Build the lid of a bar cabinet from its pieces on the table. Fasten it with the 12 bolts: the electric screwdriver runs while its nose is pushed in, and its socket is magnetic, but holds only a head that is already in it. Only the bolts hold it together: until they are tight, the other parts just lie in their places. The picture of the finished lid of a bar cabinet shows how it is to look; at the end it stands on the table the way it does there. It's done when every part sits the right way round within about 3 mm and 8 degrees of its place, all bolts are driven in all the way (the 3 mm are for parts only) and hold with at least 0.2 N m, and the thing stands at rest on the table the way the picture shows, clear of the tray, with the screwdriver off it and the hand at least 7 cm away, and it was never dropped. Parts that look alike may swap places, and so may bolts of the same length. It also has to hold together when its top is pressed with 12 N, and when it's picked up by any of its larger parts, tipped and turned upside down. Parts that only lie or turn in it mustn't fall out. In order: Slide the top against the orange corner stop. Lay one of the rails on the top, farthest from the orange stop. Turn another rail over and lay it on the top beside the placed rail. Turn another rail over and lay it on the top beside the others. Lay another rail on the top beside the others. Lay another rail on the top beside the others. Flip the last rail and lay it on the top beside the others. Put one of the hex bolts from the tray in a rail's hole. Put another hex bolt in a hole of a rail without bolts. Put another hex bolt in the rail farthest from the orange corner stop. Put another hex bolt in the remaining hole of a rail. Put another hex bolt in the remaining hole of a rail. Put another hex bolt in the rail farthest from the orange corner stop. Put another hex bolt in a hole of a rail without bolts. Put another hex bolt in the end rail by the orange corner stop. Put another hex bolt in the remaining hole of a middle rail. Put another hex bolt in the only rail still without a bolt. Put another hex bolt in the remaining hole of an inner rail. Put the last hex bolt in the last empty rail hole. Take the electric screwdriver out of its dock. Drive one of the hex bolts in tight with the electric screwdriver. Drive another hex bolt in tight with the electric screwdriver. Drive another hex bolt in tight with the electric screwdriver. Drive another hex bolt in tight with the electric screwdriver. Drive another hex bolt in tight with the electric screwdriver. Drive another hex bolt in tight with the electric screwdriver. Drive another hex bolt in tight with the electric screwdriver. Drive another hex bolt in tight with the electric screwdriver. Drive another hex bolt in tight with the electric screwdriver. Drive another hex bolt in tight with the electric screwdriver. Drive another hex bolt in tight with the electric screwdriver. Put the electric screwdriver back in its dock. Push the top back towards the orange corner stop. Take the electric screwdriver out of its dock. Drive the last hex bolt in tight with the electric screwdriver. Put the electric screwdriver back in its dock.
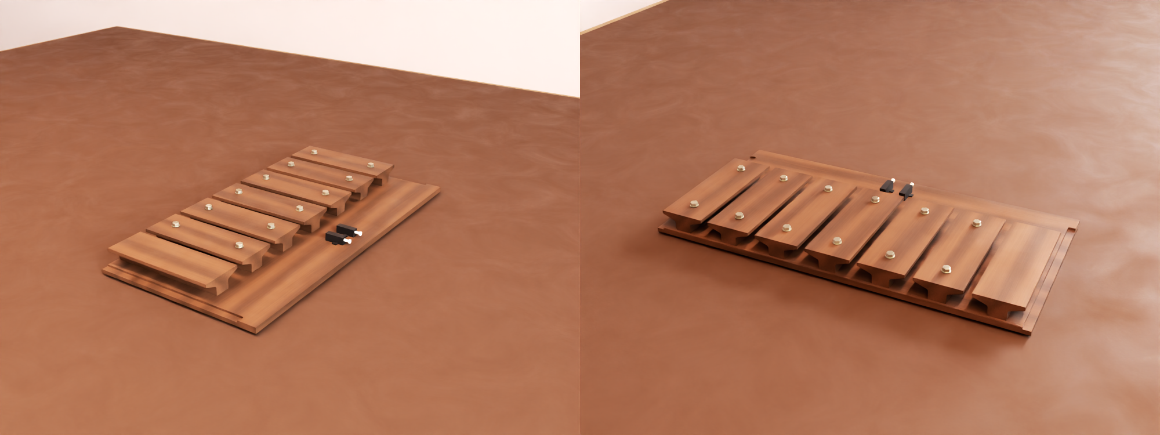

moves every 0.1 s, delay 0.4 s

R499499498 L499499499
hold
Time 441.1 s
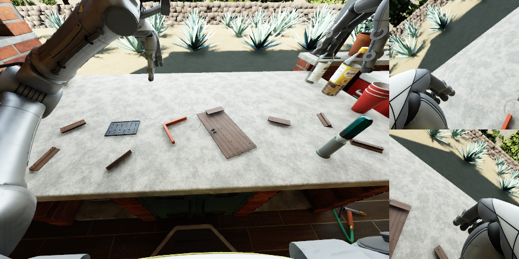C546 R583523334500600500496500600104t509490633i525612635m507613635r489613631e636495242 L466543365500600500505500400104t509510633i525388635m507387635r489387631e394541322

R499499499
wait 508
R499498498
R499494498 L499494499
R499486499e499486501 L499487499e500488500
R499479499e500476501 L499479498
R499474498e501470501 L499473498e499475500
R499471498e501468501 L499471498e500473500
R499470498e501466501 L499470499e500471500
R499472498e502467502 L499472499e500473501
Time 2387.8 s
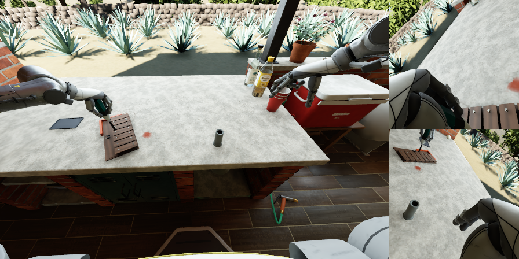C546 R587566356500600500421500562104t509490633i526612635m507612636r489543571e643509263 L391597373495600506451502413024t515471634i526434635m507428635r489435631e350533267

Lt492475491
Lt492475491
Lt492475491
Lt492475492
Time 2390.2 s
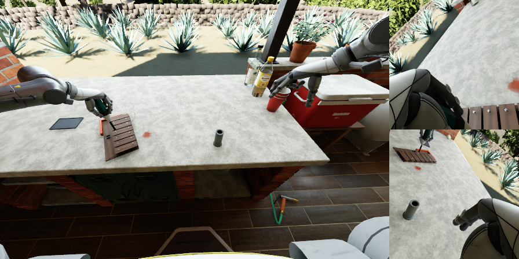C546 R587566356500600500421500562104t509490633i526612635m507612636r489543571e643509263 L391597373495600506451502413024t515471634i526434635m507428635r489435631e350533267

Lt492475491
Lt492475491
Lt492475491
Lt492475492
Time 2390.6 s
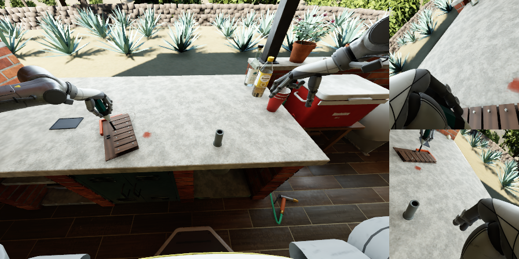C546 R587566356500600500421500562104t509490633i526612635m507612636r489543571e643509263 L391597373495600506451502413024t515471634i526434635m507428635r489435631e350533267

Lt492475492
Lt492475492
Lt492475491
Lt492475491
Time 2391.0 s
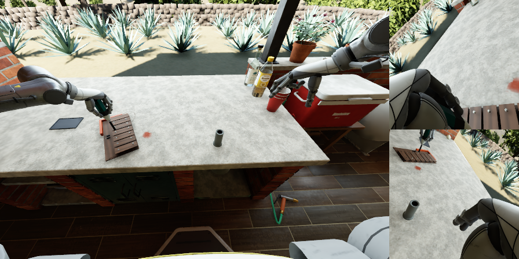C546 R587566356500600500421500562104t509490633i526612635m507612636r489543571e643509263 L391597373495600506451502413024t515471634i526434635m507427635r489435631e350533267

Lt492475491
Lt492475492
Lt492475492
Lt492475492
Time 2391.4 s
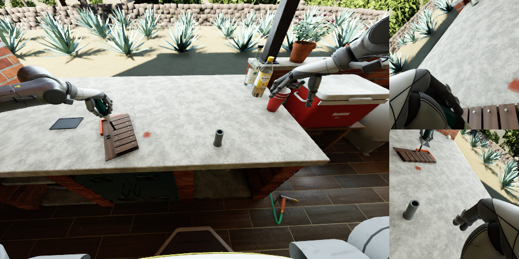C546 R587566356500600500421500562104t509490633i526612635m507612636r489543571e643509263 L391597373495600506451502413024t515471634i526434635m507428635r489435631e350533267

Lt492475491
Lt492475491
Lt492475491
Lt492475492
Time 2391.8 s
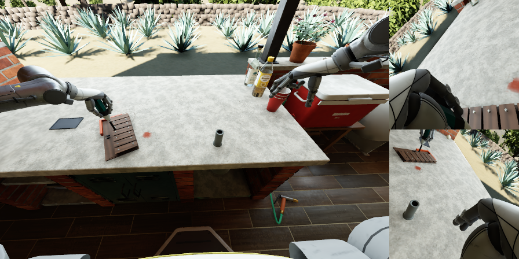C546 R587566356500600500421500562104t509490633i526612635m507612636r489543571e643509263 L391597373495600506451502413024t515471634i526434635m507428635r489435631e350533267

Lt492475492
Lt492475492
Lt492475491
Lt492475491
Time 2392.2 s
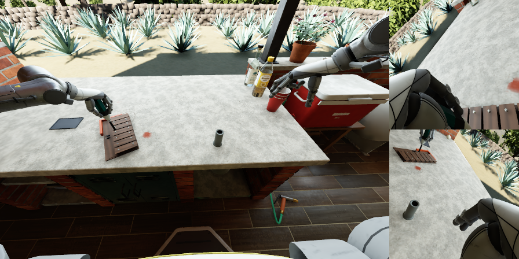C546 R587566356500600500421500562104t509490633i526612635m507612636r489543571e643509263 L391597373495600506451502413024t515471634i526434635m507427635r489435631e350533267

Lt492475491
Lt492475492
Lt492475492
Lt492475492
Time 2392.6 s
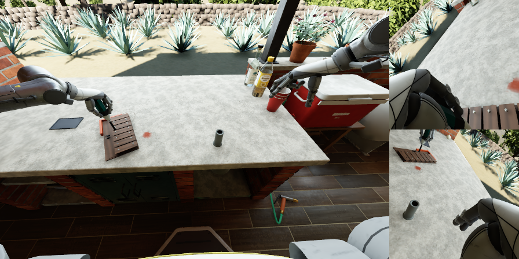C546 R587566356500600500421500562104t509490633i526612635m507612636r489543571e643509263 L391597373495600506451502413024t515471634i526434635m507428635r489435631e350533267

Lt492475491
Lt492475491
Lt492475491
Lt492475492
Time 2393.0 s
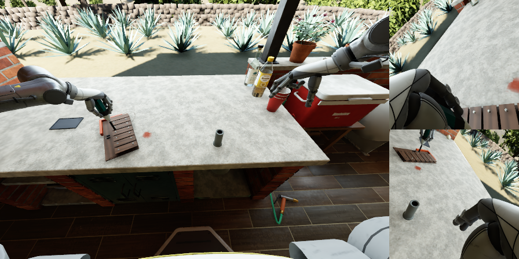C546 R587566356500600500421500562104t509490633i526612635m507612636r489543571e643509263 L391597373495600506451502413024t515471634i526434635m507428635r489435631e350533267

Lt492475492
Lt492475492
Lt492475491
Lt492475491
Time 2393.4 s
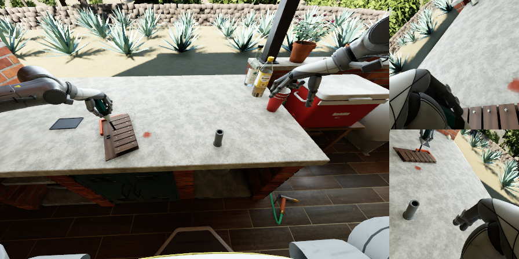C546 R587566356500600500421500562104t509490633i526612635m507612636r489543571e643509263 L391597373495600506451502413024t515471634i526434635m507427635r489435631e350533267

Lt492475491
Lt492475492
Lt492475492
Lt492475492
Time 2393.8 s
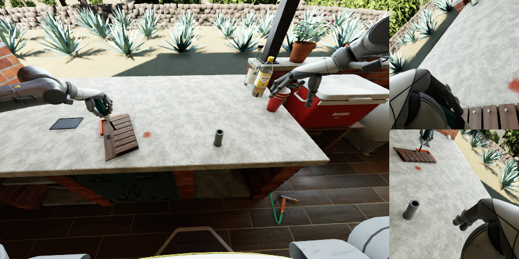C546 R587566356500600500421500562104t509490633i526612635m507612636r489543571e643509263 L391597373495600506451502413024t515471634i526434635m507428635r489435631e350533267

Lt492475491
Lt492475491
Lt492475491
Lt492475492
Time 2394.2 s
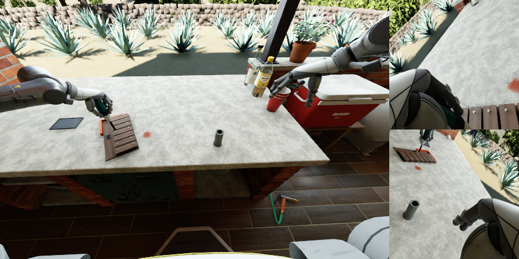C546 R587566356500600500421500562104t509490633i526612635m507612636r489543571e643509263 L391597373495600506451502413024t515471634i526434635m507428635r489435631e350533267

Lt492475492
Lt492475492
Lt492475491
Lt492475491
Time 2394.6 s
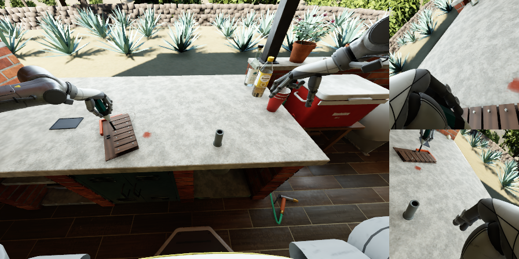C546 R587566356500600500421500562104t509490633i526612635m507612636r489543571e643509263 L391597373495600506451502413024t515471634i526434635m507427635r489435631e350533267

Lt492475491
Lt492475492
Lt492475492
Lt492475492
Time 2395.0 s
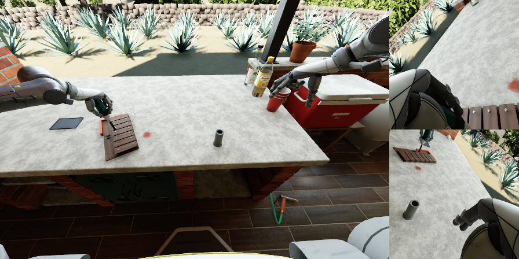C546 R587566356500600500421500562104t509490633i526612635m507612636r489543571e643509263 L391597373495600506451502413024t515471634i526434635m507428635r489435631e350533267

Lt492475491
Lt492475491
Lt492475491
Lt492475492
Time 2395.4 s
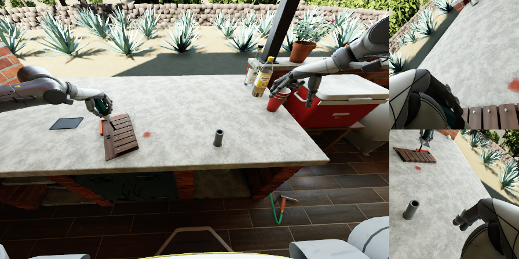C546 R587566356500600500421500562104t509490633i526612635m507612636r489543571e643509263 L391597373495600506451502413024t515471634i526434635m507428635r489435631e350533267

Lt492475492
Lt492475492
Lt492475491
Lt492475491
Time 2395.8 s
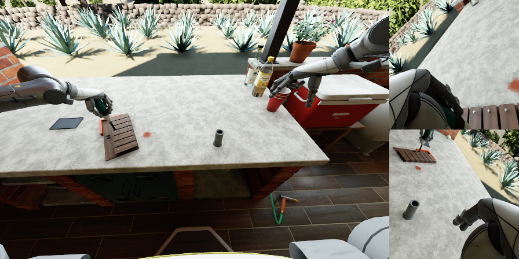C546 R587566356500600500421500562104t509490633i526612635m507612636r489543571e643509263 L391597373495600506451502413024t515471634i526434635m507427635r489435631e350533267

L501499496502500501500t492475491
L501500494503500502500t492475492i498507498
L501502494503500502500t492475492
L501503495t492475492
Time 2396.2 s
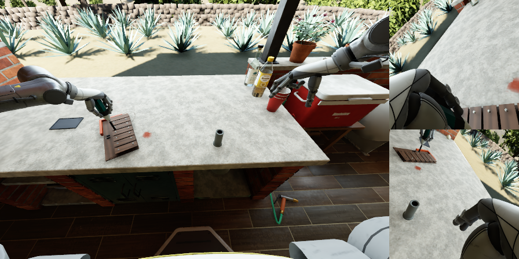C546 R587566356500600500421500562104t509490633i526612635m507612636r489543571e643509263 L391597373495600506451502413024t515471634i526434635m507428635r489435631e350533267

L500502497t492475492
L500500498t492475491
L500501498t492475491
L500501499t492475492
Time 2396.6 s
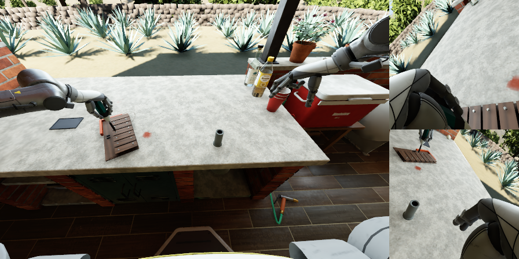C546 R587566356500600500421500561104t509490633i526612635m507612636r489543571e643509263 L392598371492599509451504413024t515471634i525434635m507428635r489435631e349533265

L500501499t492475492
Lt492475492
L500501499t492475492
Lt492475492
